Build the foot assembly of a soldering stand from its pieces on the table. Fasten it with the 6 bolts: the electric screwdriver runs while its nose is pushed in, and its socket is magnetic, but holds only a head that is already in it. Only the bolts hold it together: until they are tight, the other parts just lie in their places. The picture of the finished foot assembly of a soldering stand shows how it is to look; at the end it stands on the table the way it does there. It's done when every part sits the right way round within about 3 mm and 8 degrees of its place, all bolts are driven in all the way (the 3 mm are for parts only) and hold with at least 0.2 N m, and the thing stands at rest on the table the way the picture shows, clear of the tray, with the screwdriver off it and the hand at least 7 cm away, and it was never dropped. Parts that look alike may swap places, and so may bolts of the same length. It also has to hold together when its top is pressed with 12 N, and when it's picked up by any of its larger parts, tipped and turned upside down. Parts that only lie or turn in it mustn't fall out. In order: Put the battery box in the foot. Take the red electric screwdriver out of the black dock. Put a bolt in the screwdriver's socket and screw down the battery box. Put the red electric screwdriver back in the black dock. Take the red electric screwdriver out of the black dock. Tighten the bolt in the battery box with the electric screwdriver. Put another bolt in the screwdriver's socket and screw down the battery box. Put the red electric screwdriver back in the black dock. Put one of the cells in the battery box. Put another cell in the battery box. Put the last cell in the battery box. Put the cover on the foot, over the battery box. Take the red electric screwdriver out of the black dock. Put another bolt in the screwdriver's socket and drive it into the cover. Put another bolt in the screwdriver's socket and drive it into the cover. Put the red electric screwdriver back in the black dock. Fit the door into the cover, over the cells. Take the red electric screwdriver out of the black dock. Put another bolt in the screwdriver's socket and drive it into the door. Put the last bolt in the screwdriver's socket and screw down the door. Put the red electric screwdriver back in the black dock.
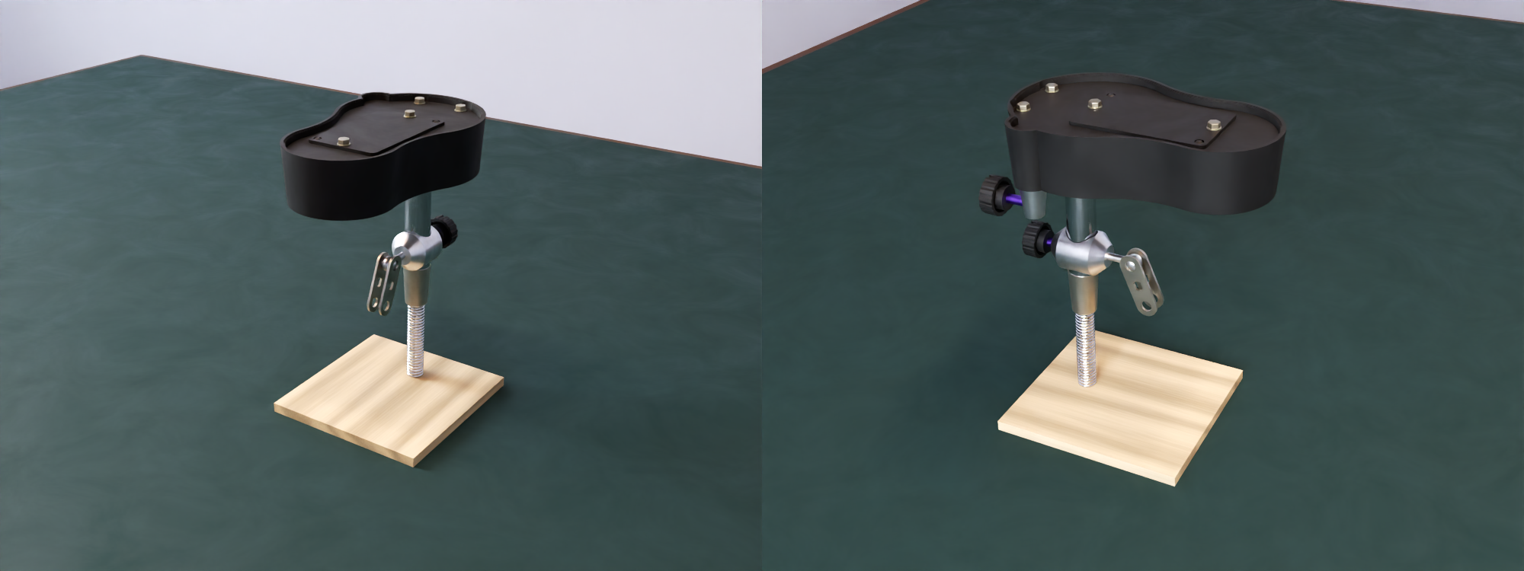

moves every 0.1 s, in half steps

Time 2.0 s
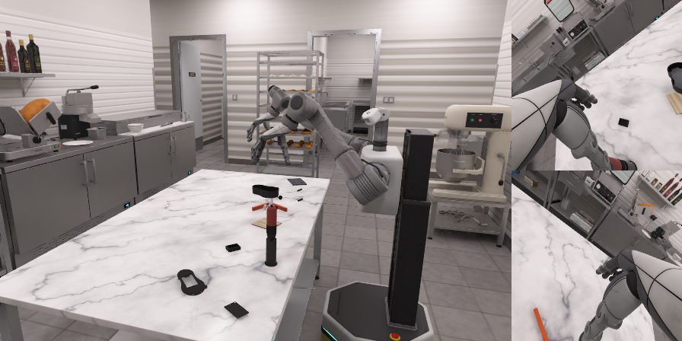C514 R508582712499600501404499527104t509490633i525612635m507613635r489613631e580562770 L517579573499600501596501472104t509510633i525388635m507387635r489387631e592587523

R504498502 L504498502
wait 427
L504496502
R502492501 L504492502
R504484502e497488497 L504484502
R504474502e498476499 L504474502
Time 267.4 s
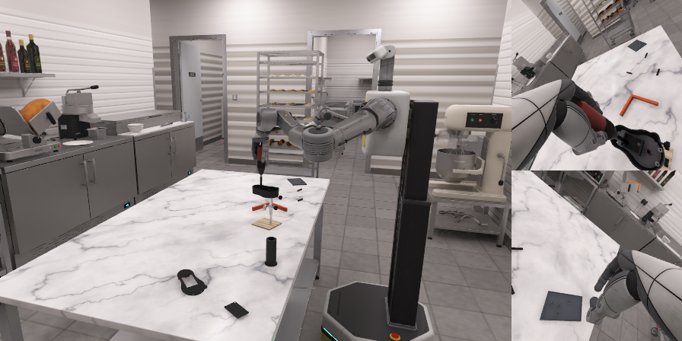C514 R582606827499600501402499521003t517536622i518565624m507547580r489543571e689581807 L508594649497600505524505403029t516468633i525424635m506423635r489428631e555559547

Lt511461482
Lt511461482
Lt511461482
Lt511461482
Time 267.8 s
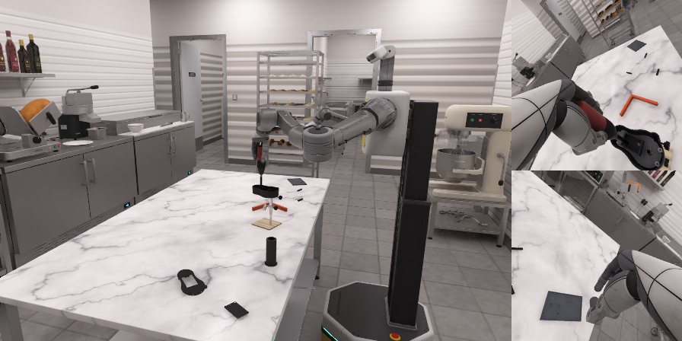C514 R582606827499600501402499521003t517536622i518565624m507547580r489543571e689581807 L508594649497600504524505403028t516468633i526424635m507423635r489428631e555559547

Lt511461482
Lt511461482
Lt511461482
Lt511461482
Lt511461482
Lt511461482
L502502496t511461482
L502496496t511461482
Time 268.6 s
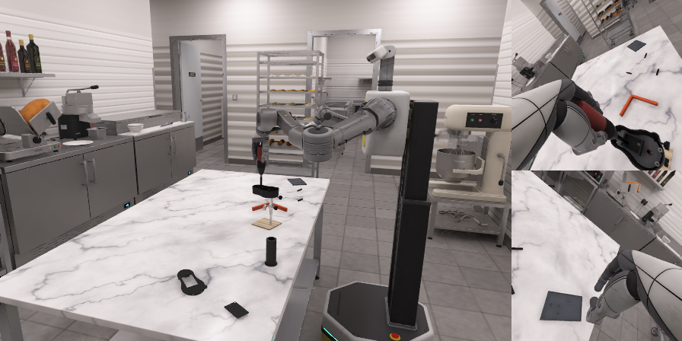C514 R582606827499600501402499521003t517536622i518565624m507547580r489543571e689581807 L508594649497600504524505403028t516468633i526424635m507423635r489428631e555558547

L503490497t511461482
L503486499t511461482
L501482498t511461481
L501480498t511461481
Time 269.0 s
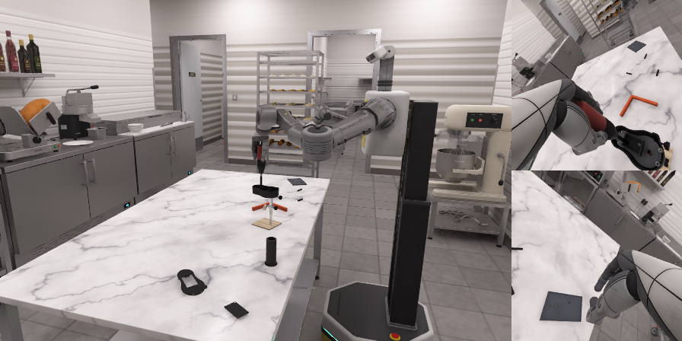C514 R582606827499600501402499521003t517536622i518565624m507547580r489543571e689581807 L508592649498600504524505403029t516468633i526424635m507423635r489428631e555557547

L503484497t511461481
Lt511461481
Lt511461481
Lt511461481
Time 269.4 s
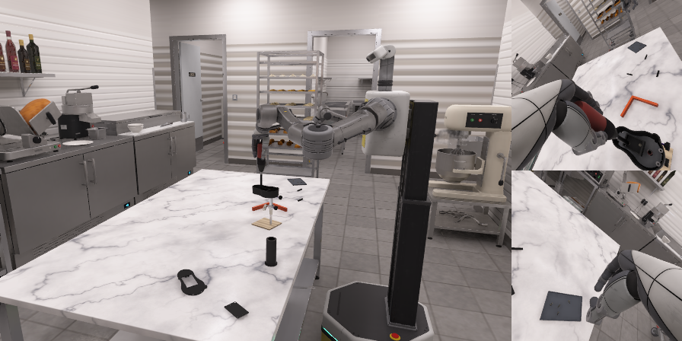C514 R582606827499600501402499521003t517536622i518565624m507547580r489543571e689581807 L508591649498600504524505403029t516468633i526424635m507423635r489428631e555557547

L503496499t511461481
Lt511461481
L503496499t511461481
Lt511461481
Lt511461481
Lt511461481
Lt511461481
Lt511461481
L503490499t511461481
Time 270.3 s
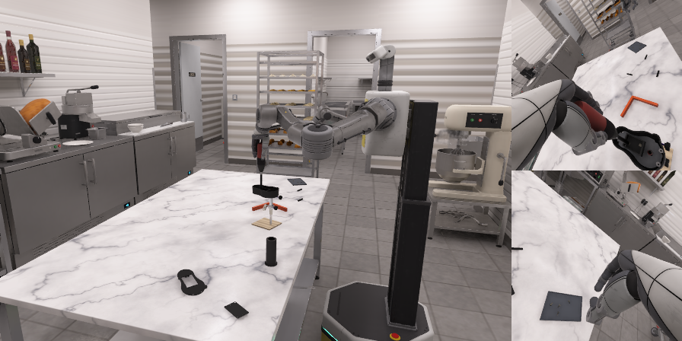C514 R582606827499600501402499521003t517536622i518565624m507547580r489543571e689581807 L508591649498600504524505403029t516468633i526424635m507423635r489428631e555557547

L503478497t511461481
L503468497t511461481
L503464499t511461481
L503472499t511461481
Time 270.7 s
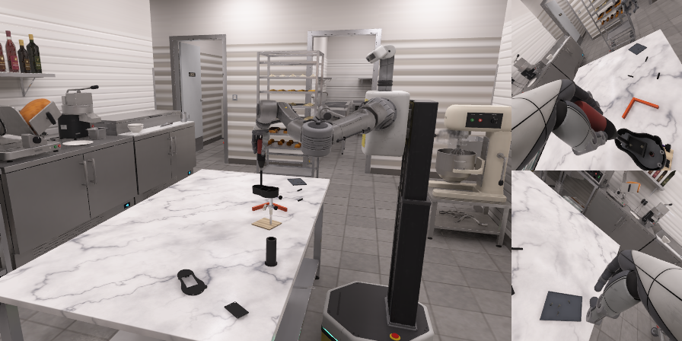C514 R582606827499600501402499521003t517536622i518565624m507547580r489543571e689581807 L508585649497600504524505403029t516468633i526424635m507423635r489428631e554554547

L503484499t511461481
Lt511461481
Lt511461481
Lt511461481
Lt511461481
Lt511461481
Lt511461481
Lt511461481
Lt511461481
Lt511461481
Lt511461481
Lt511461481
Lt511461481
Lt511461481
Lt511461481
Lt511461481
Lt511461481
Lt511461481
Lt511461481
Lt511461481
Lt511461481
Lt511461481
Lt511461481
Lt511461481
Lt511461481
Lt511461481
Lt511461481
L503492493500502500500t511461481
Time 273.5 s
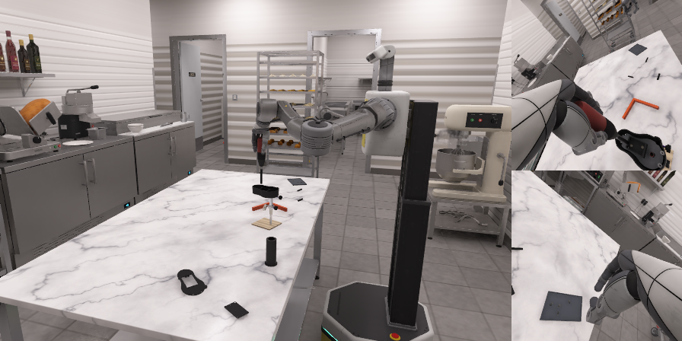C514 R582606827499600501402499521003t517536622i518565624m507547580r489543571e689581807 L508584649498600504524505403029t516468633i526424635m507423635r489428631e554553547

L505484485500504500500t511461481
L504474467500506500500t511461481
L505466450500508500500t511461481
L508464429502510501500t511461481
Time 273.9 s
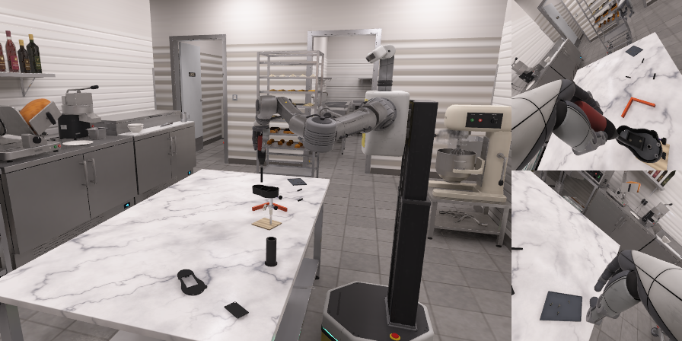C514 R582606827499600501402499521003t517536622i518565624m507547580r489543571e689581807 L509580643498600504519505402029t516468633i526424635m507423635r489428631e557549543

L511470413500512500500t511461481
L510480404500514500500t511461481
L509488401500514500500t512461481
L508494399500514500500t512461481
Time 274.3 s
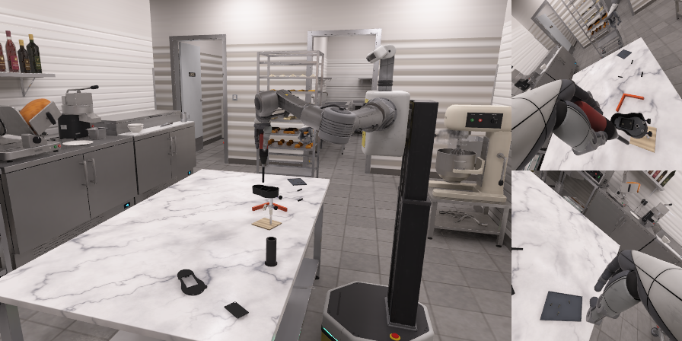C514 R582606827499600501402499521003t517536622i518565624m507547580r489543571e689581807 L511576625497600505510506401029t516468633i526424635m507423635r489428631e569540532

L510498395498514499500t512461481
L510502395499514497500t512461481
L510504395499514497500t512461481
L512508396498514499500t512461481e546458481
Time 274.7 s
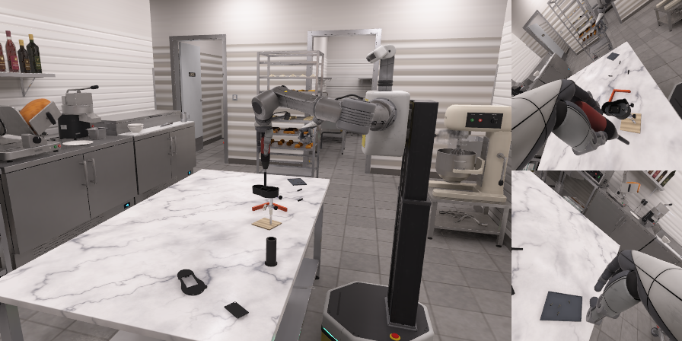C514 R582606827499600501402499521003t517536622i518565624m507547580r489543571e689581807 L512577603498600506500506400028t516468633i526424635m507423635r489428631e581532526

L515514399498514499500t512461481
L515518399498514499500t512461481
L512520400498514499500t512461481
L510524404498514499500t512461481
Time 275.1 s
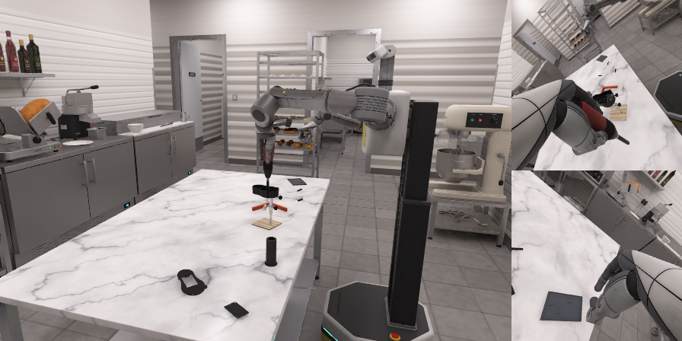C514 R582606827499600501402499521003t517536622i518565624m507547580r489543571e689581807 L514581582498600506489506401028t516468633i526424635m507423635r489428631e589524523

L511528408498512499500t512461481e512494499
L512536411498512499500t512461481
L513542414498514499500t512461481
L510546423498514499500t512461481
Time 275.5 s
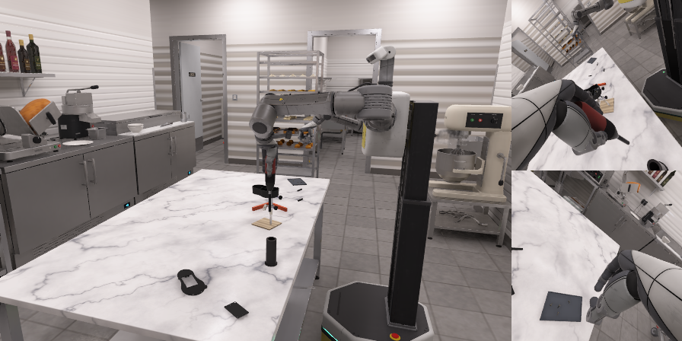C514 R582606827499600501402499521003t517536622i518565624m507547580r489543571e689581808 L516588564499600506480506402028t516468633i526424635m507423635r489428631e592524522

L508552438498512499500t512461481
L505550454498510499500t512461481
L504544467498508499500t512461481
L505532480498506499500t512461481e491526500
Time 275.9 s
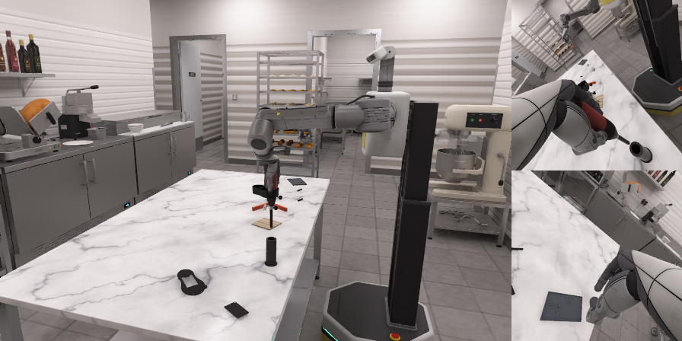C514 R582606826499600501402499521003t517536622i518565624m507547580r489543571e689581808 L516599553499600506473506404028t516468633i526425635m507423635r489428631e591533522

L505520489t512461481
L504508495t512461482i496528490
Lt512461482
Lt512461482
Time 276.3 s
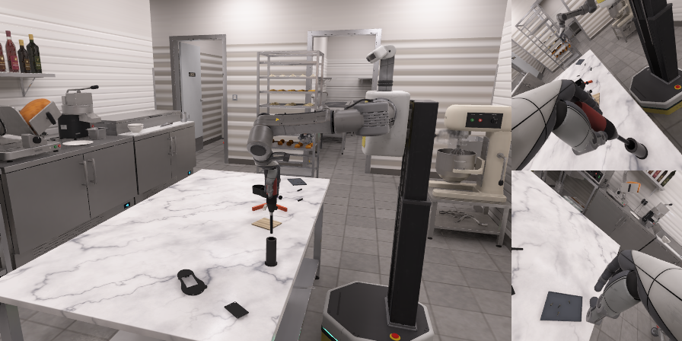C514 R582606826499600501402499521003t517536622i518565624m507547580r489543571e689581807 L517603552500600506471505404029t516468633i524424635m507423635r489428631e590535522

Lt512461481i498528490
Lt511461481
Lt511461482
Lt511461482
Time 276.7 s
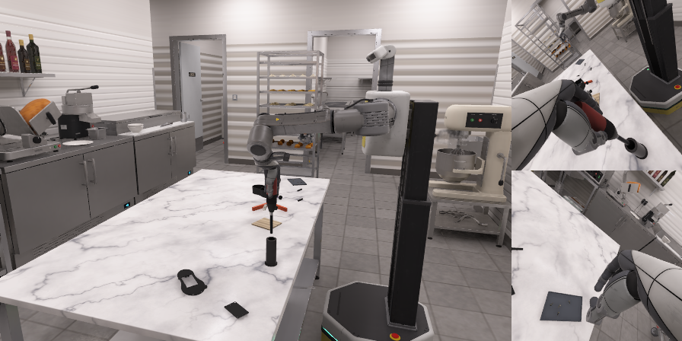C514 R582606826499600501402499521003t517536622i518565624m507547580r489543571e689581807 L517603552500600505471505404029t516468633i525424635m507423635r489428631e590535522

Lt511461482
Lt511461482
Lt511461482
L503498499t511461482
L503506499t511461482
L503518499t511461482
L504532500t511461482
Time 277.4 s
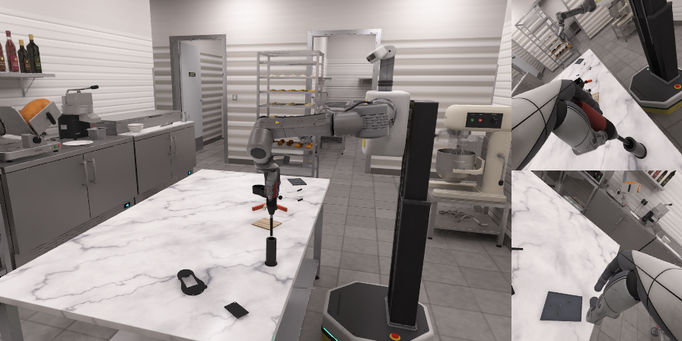C514 R582606826499600501402499521003t517536622i518565624m507547580r489543571e689581807 L517606552500600506472505404029t516468633i525424635m507423635r489428631e590537522

L504546500t511461482
L504560502501502503500t511461482
L504564502t511461482
L506562501t511461482
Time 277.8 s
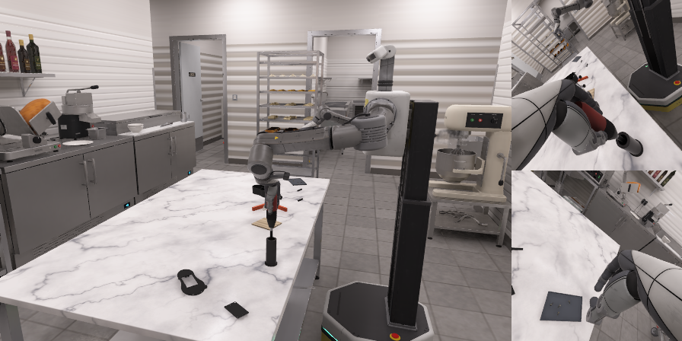C514 R582606826499600501402499521003t517536622i518565624m507547580r489543571e689581807 L517619552499600506471506405029t516468633i525424635m507423635r489428631e590545522

L505550498t511461482
L504534500t511461482
L504516502t511461482
L502504501t511461482
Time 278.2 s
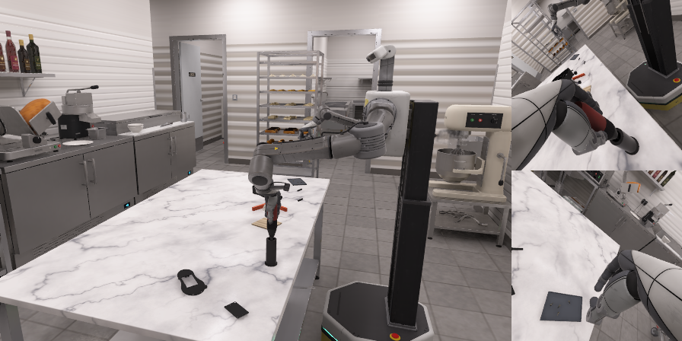C514 R582606826499600501402499521003t517536622i518565624m507547580r489543571e689581807 L517627551499600506471506405029t516468633i525424635m507422635r489428631e589551522

Lt511461482
Lt511461482
Lt510461482
Lt510461482
Lt510461482
Lt510461482
Lt510461482
Lt510461482
Lt510461482
L504498502t510461482e495496502
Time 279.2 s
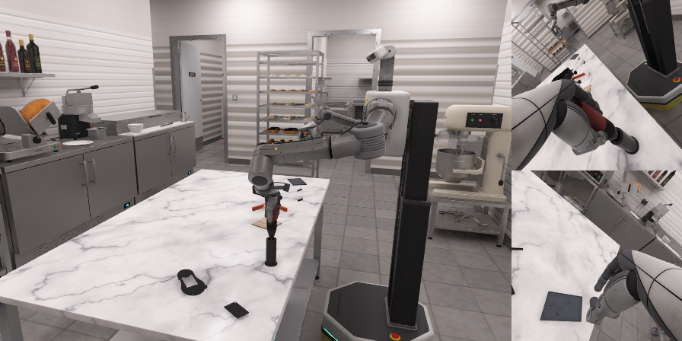C514 R582606826499600501402499521003t517536622i518565624m507547580r489543571e689581807 L517627551499600506471505405029t516468633i525424635m507422635r489428631e589551523

L503500503t510461482
L501504503t510461482
L501510503t510461482
L502512501t510461482m500514495
